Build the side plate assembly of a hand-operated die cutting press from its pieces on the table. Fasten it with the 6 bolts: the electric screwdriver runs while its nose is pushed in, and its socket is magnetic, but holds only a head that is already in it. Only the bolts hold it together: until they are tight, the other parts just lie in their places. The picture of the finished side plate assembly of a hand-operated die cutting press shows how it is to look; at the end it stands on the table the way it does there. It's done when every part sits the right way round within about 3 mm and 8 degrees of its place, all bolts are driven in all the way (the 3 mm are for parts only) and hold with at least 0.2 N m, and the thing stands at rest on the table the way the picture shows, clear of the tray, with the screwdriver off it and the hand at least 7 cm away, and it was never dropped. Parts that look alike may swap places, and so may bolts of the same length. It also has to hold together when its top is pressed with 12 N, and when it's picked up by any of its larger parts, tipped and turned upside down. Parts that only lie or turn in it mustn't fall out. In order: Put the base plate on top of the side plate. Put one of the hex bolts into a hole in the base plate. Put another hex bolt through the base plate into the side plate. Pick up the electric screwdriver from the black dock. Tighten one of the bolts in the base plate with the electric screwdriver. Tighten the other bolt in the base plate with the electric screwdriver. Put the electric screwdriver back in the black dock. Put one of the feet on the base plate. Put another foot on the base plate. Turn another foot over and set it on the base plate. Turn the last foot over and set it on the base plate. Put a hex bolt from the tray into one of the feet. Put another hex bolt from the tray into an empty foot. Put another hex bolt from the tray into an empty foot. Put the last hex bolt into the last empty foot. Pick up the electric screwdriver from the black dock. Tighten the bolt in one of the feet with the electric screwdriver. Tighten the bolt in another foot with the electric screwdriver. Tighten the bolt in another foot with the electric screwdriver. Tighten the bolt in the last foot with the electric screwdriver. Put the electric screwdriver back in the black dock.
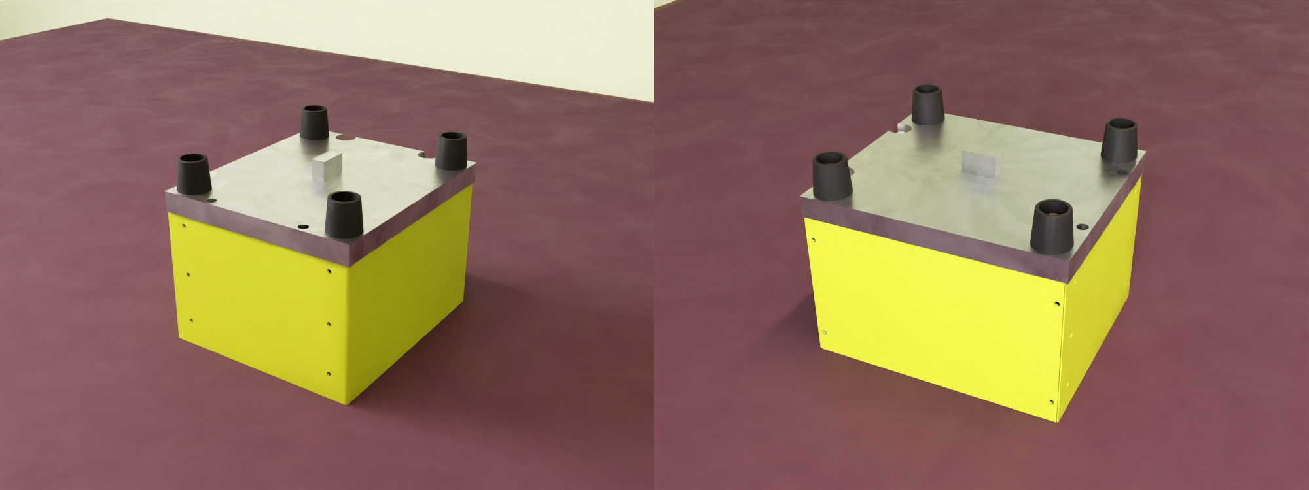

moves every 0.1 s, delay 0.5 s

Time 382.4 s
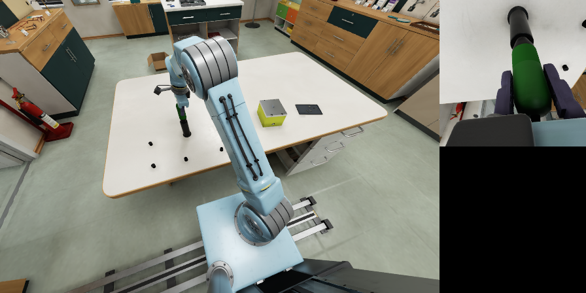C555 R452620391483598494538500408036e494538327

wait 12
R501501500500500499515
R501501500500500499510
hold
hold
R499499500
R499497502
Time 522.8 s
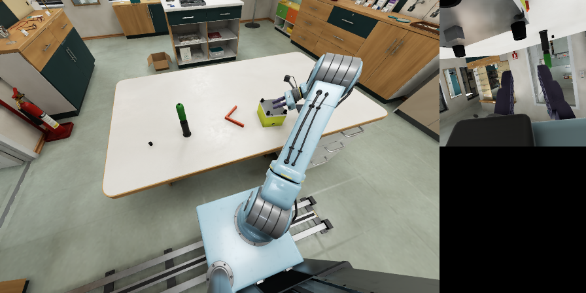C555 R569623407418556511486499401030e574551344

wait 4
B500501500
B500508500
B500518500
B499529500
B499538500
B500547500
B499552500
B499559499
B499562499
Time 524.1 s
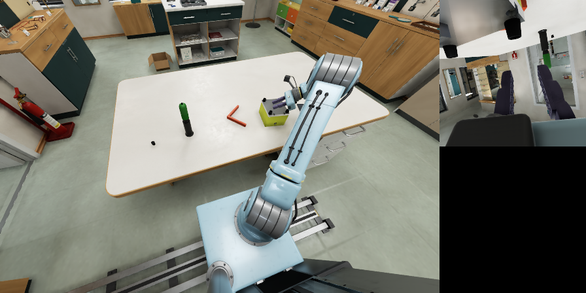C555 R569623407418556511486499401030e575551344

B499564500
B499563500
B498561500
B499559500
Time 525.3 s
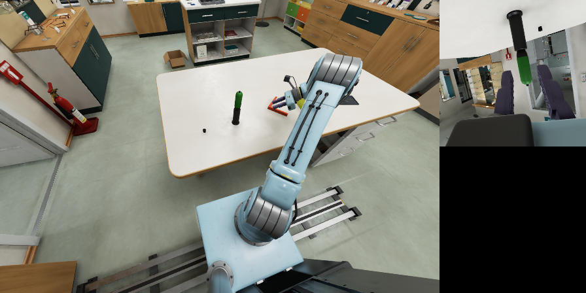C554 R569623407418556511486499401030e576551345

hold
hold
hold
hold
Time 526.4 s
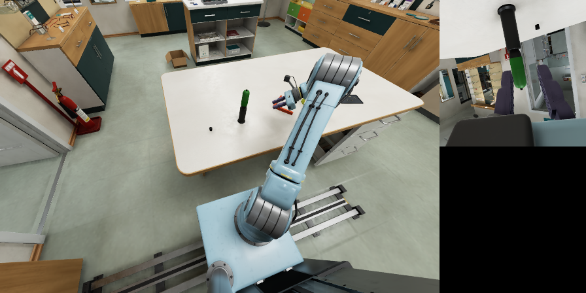C555 R569623407418556511486499401030e574551344

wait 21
R500499500
R499490500
R496477500
R489465499500501500500
R481459498500502499500
R470462497500503499500
R460469496500503499500
R453477495500503499500
R451484495500503500500
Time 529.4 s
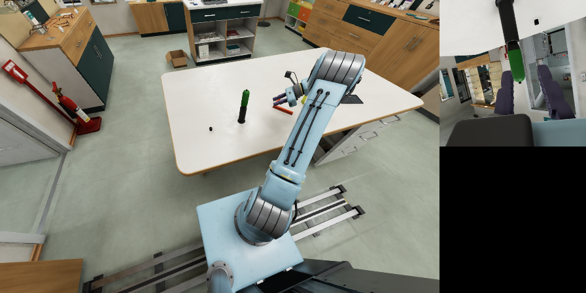C555 R568616407418556511486499401030e572549342

R449490495500503500500
R448495495500503499500
R448499495500504499500
R449503494500504499500
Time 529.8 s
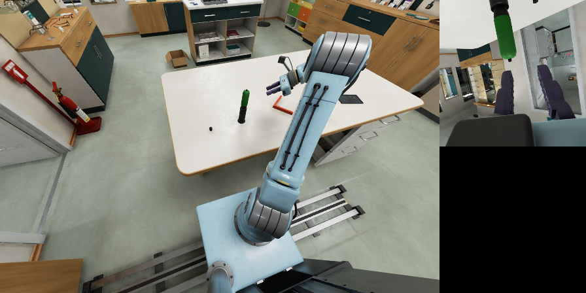C555 R553600406419557515481499402030e562537335

R450509494500503499500
R452515494500503499500
R455523495500503499500
R458531495500504499500
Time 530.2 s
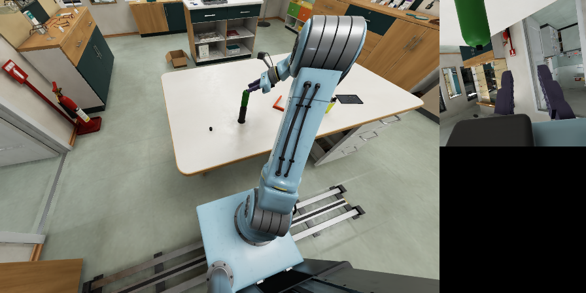C555 R530597404421558519476499403030e548529327

R465538496500504499500
R472542497500503499500
R478548498500503499500
R484549498500504499500
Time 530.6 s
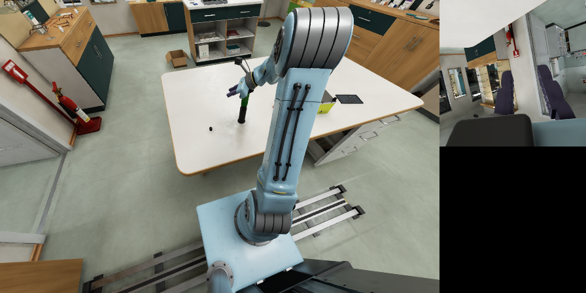C555 R508602401423559523471499404030e538526323

R489549498500503499500
R492548499500502499500
R495544500500502500500
R497537499
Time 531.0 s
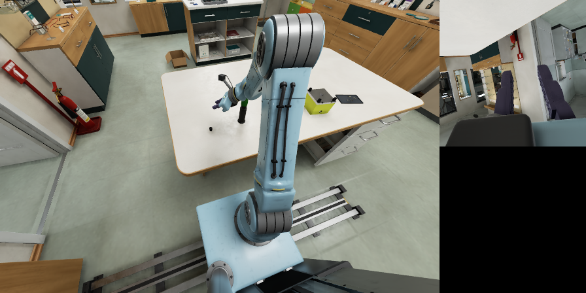C555 R494619400425560527466500406030e532529328

R499528500500501500500
R499521500
R499512499
hold
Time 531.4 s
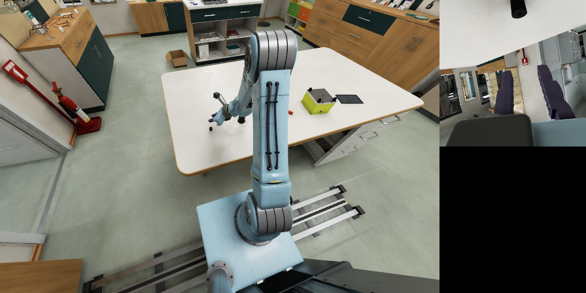C555 R489641399427561530462500407030e528538341

R500500500
hold
hold
hold
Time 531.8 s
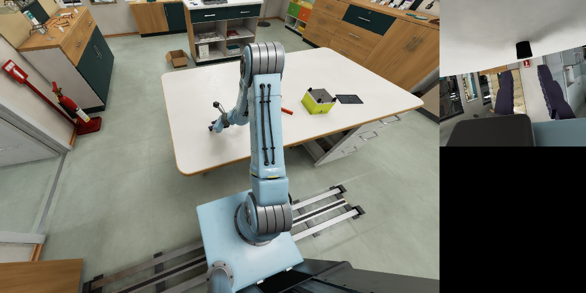C555 R488653399427561531461500408030e527546349

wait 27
R500504499
R499509498
R499511498
R499510499
R499508499
R499505499
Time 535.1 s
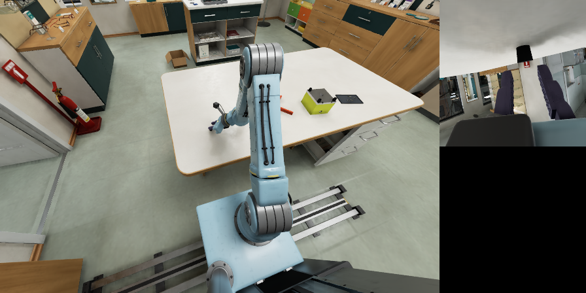C555 R488653399427561531461500408030e527547350

R499502497
R499501496
hold
hold
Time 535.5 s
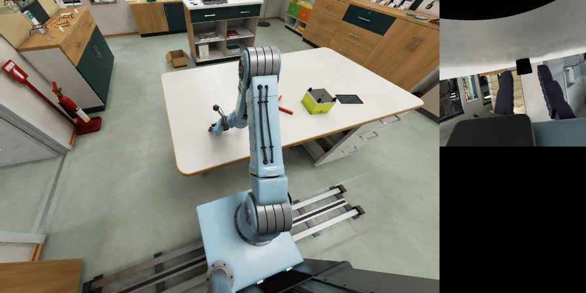C555 R488657398427561531461500408030e526550352

R500500500500500499470
hold
hold
R500500500
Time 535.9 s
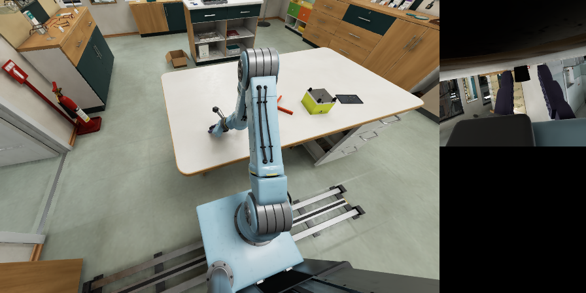C555 R488659397427561531461500408030e526551353

hold
hold
hold
hold
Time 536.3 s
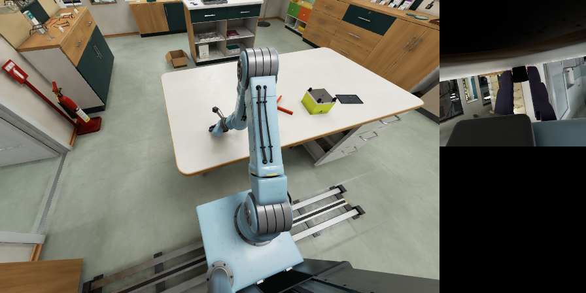C555 R487659397428562531461500408018e526551353

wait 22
R500499500498500498500
R500497500497500494500
R500496500496500490500
R500496500494500486500
R500497500493500484500
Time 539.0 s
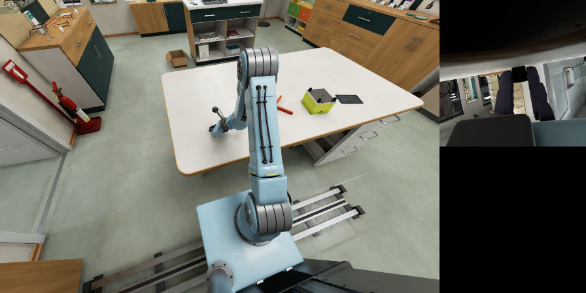C555 R487659397428562531461500408017e526551353

R500499500493500483500
R500501501493500483500
R499501500493500483500
R500500500493500484500
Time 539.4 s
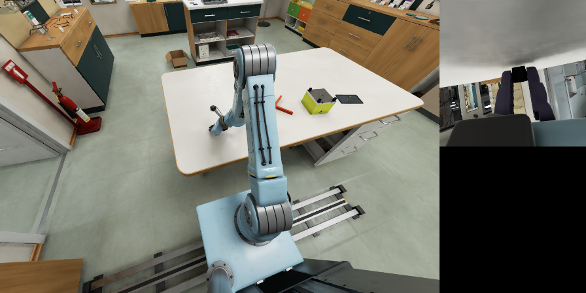C555 R487657397435571527461500408017e523548350

R500500500494500483500
R500501500494501483500
R499500500493501484500
R500500500493500483500
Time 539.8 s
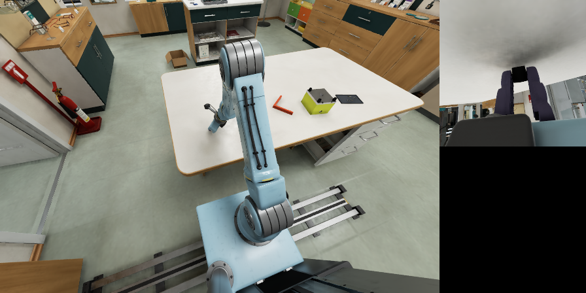C555 R487657397454587519461499408017e513544344

R500501499493500483500
R500501499493500483500
R500501500493500483500
R501501500493500484500
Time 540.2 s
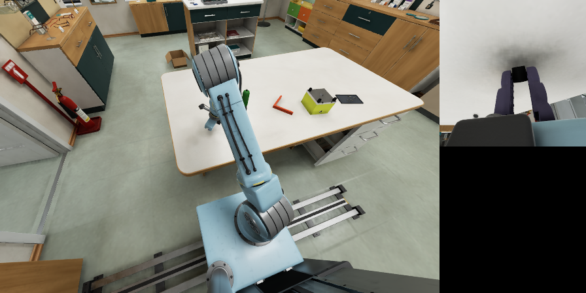C555 R487657397478597510461500408017e497546339

R501501500493500484500
R500501500493500483500
R500501500494500483500
R500502500494500483500
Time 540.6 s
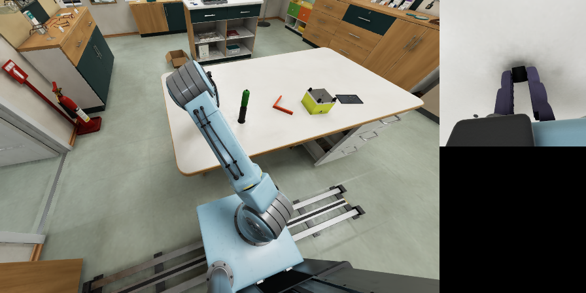C555 R487657397503600499461500408017e482553335

R500503500493500484500
R500504500494500486500
R500505500496500489500
R500503500498500494500
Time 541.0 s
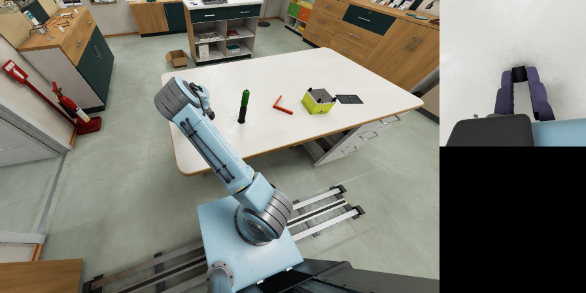C555 R487657397527596489461500408017e471563334

R501501500
hold
hold
hold
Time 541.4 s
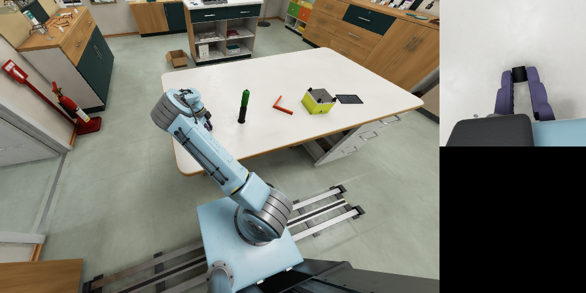C555 R487659397548586480461500408017e464575335

hold
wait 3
R500500500500500500506
hold
hold
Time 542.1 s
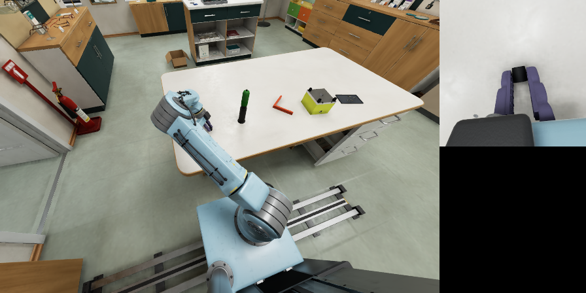C555 R487659397551584479461501408017e463578336

hold
R500500500500500500514
R500500500500500500508
hold
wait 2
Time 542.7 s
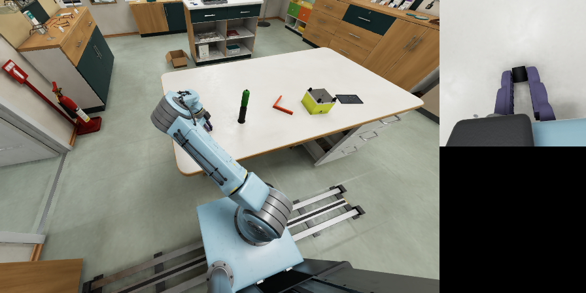C555 R487659397551584479461501408018e463578336

hold
hold
hold
hold
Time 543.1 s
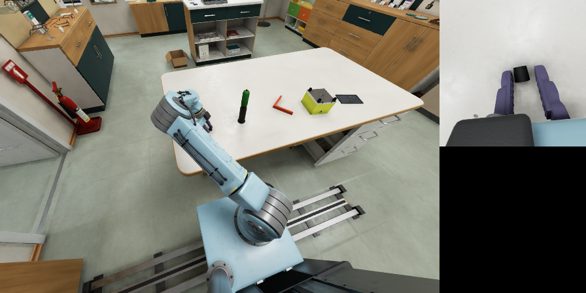C555 R487659397551584479461501408026e463578336

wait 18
R500500501500500501500
R500499501501500503500
R501499501503500508500
R500500500505500513500
R500500500506500516500
R499500500507500517500
R500500500507500518500
R500499500507500517500
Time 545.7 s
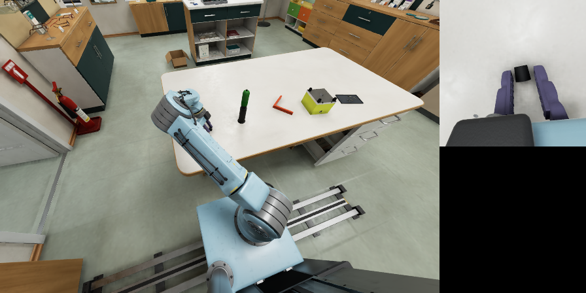C555 R488659397549585480461500408026e463577336

R500499500507500517500
R500499500507499518500
R500499500507499517500
R499500500507500517500
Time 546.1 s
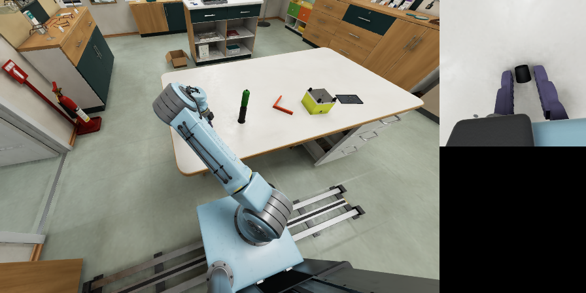C555 R488659397529595488461500408026e469566335

R499500500507500518500
R500499501507500518500
R500499500507500517500
R500500500507500517500
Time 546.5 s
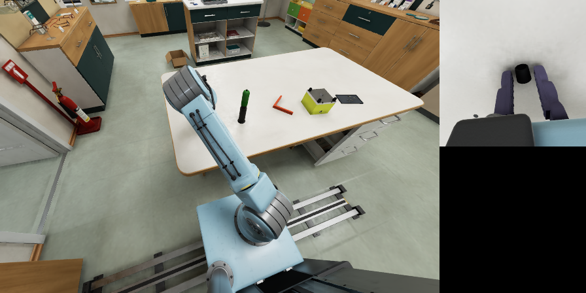C555 R488659397503600499462500408026e480555336

R500499500507499518500
R500499500507499518500
R500499499507500518500
R499500500506500518500
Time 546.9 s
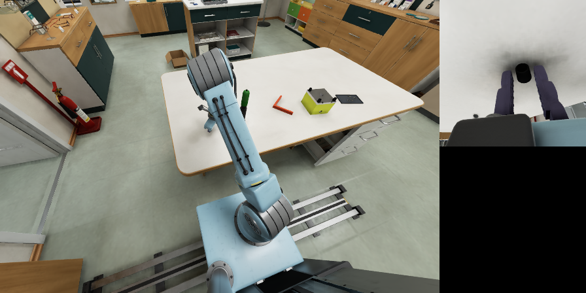C555 R487659398477597510462500408026e496547340

R499500501506499517500
R500500500507499517500
R500500500507500517500
R501501501506500515500
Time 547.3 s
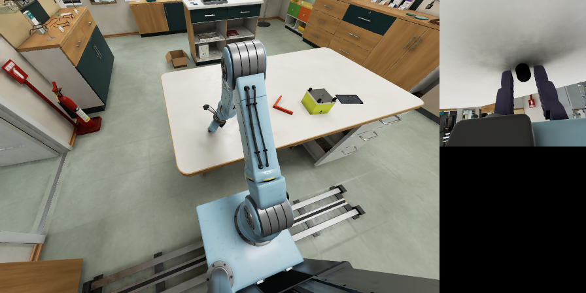C555 R488658397453586520462500408026e517545346

R500501500504499510500
hold
R500500500501500501500
hold
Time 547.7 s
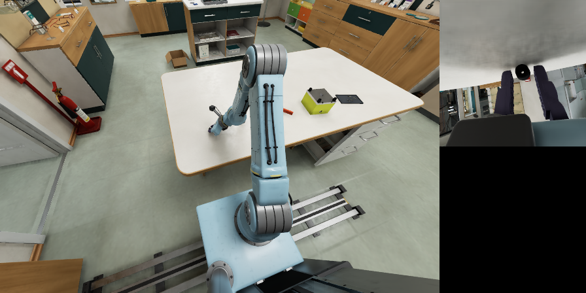C555 R487658397433569527462500407026e530549351

R500500500
hold
hold
hold
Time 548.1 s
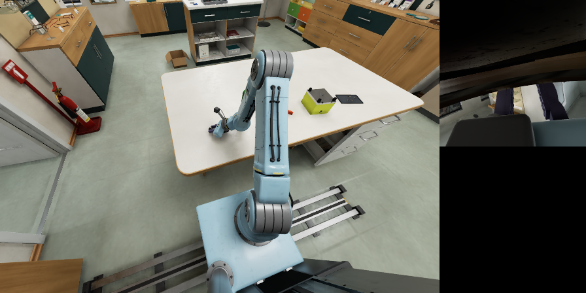C555 R487659397423556531463500407026e536553355

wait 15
R499501499
R498501498500499500474
R498501498
hold
hold
hold
hold
